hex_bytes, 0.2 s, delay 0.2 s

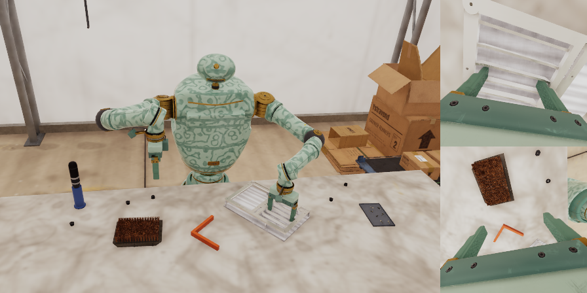R -203 747 1157, 0 100 0, -10 0 99, 110. L 294 978 1194, 0 100 0, -79 0 62, 93. Base. Camera 1013, 2 49 87, 100 -4 0

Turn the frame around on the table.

80080080080080080000076483B80180D80D64A254800800800
